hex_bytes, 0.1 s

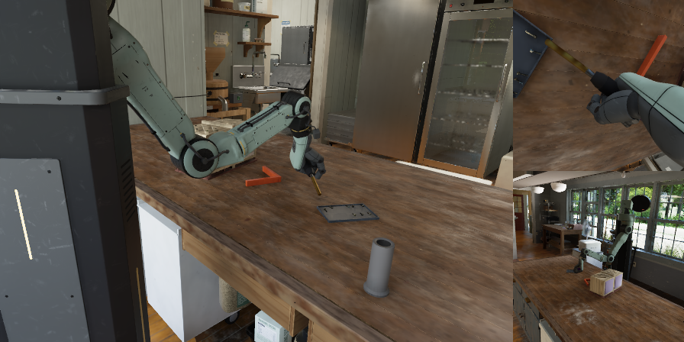R 231 359 1081, 79 52 32, -59 79 17, 0, tips 44 76 123, 27 49 78, 7 48 78, -13 45 71. Base. Camera 425, 1 32 95, 100 -2 0

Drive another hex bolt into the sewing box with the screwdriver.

82783982F7EE7F07FBFFF800800800800800800800800800800800800800800800
